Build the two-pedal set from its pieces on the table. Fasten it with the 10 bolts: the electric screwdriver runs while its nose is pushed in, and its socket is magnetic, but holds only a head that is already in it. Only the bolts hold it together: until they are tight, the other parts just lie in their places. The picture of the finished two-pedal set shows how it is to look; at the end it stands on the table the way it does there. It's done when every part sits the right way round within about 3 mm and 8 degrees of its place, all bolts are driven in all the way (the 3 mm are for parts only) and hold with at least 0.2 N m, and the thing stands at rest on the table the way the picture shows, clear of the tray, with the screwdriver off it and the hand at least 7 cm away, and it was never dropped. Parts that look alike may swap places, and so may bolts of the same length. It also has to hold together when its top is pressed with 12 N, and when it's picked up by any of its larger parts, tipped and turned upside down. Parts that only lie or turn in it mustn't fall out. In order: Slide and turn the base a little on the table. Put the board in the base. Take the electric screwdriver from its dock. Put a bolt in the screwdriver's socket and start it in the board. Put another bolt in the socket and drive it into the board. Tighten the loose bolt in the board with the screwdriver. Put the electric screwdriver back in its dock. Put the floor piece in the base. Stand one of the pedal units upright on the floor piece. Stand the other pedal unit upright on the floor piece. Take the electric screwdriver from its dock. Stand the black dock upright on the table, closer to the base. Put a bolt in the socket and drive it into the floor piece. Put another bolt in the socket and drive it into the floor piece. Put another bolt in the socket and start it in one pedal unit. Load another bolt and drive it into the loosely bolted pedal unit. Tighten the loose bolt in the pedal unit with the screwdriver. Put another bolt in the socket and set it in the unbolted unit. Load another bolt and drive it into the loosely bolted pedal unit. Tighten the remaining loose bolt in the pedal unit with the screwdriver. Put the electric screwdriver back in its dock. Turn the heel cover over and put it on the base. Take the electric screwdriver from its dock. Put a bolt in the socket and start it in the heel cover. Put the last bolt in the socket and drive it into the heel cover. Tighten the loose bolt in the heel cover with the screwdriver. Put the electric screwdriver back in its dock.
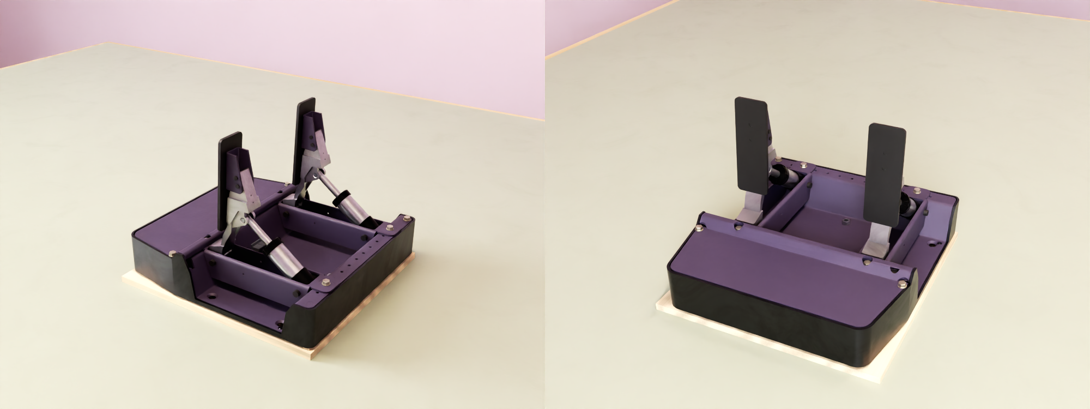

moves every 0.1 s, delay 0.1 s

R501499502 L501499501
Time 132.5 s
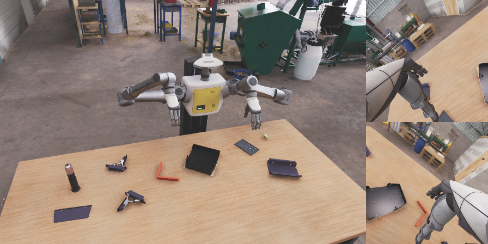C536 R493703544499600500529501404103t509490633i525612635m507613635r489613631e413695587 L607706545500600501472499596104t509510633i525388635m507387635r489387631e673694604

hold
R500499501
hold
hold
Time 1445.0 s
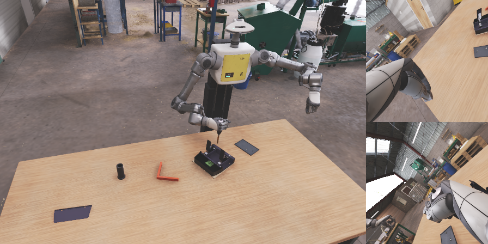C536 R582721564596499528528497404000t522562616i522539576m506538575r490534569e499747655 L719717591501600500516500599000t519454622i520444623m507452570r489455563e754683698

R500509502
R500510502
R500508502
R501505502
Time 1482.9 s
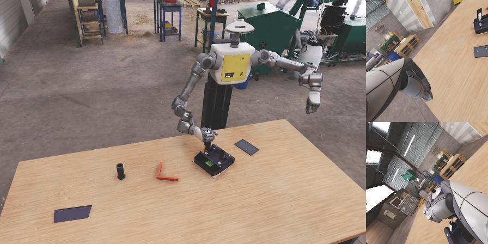C536 R560728540600500508508497400000t522562616i521539576m506538575r490534569e499745648 L719717591501600500516500599000t519454622i520444623m507452570r489455563e754683698

R500499501
R500500501
R500500501
hold
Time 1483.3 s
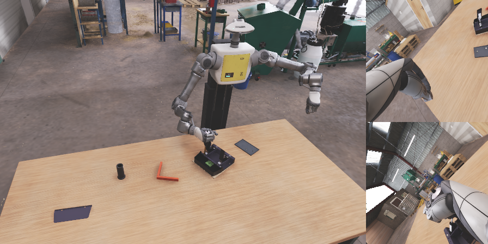C536 R560728540600500508508497400000t522562616i521539576m506538575r490534569e500745648 L719717591501600500516500599000t519454622i520444623m507452570r489455563e754683698

R500499501
hold
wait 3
R500499501
R501501502
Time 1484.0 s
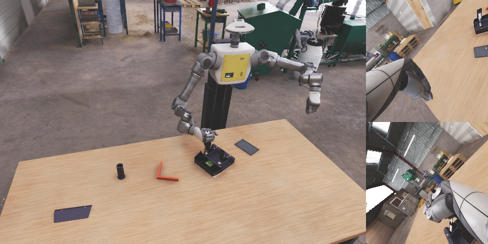C536 R560728540600500508508497400000t522562616i521539576m506538575r490534569e500745648 L719717591501600500516500599000t519454622i520444623m507452570r489455563e754683698

R501503502
R501503502
R500504501r499511491
hold
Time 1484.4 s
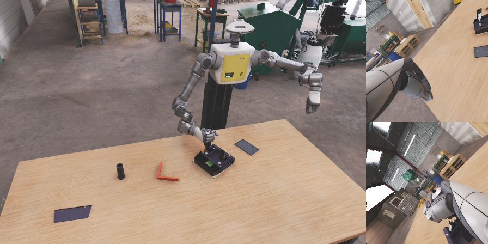C536 R561729540600501508508496400000t522562616i521539576m506538575r490534569e500745648 L719717591501600500516500599000t519454622i520444623m507452570r489455563e754683698

hold
R499502501
R499503501
hold
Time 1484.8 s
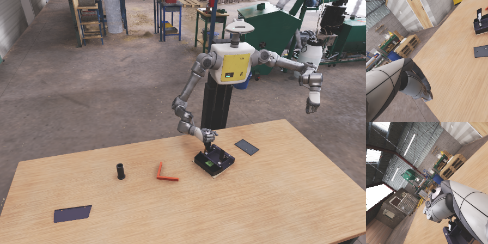C536 R561729540600501508508496400000t522562616i521539576m506538575r490534569e500745648 L719717591501600500516500599000t519454622i520444623m507452570r489455563e754683697

hold
R500502501
hold
hold
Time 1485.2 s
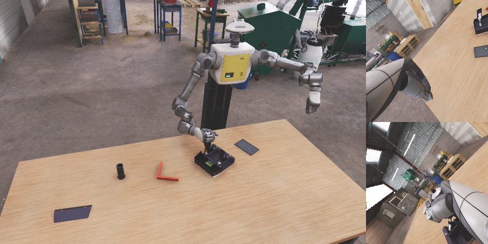C536 R561729540600502508508496400000t522562616i521539576m506538575r490534569e500745648 L719717591501600500516500599000t519454622i520444623m507452570r489455563e754683697

hold
hold
hold
hold
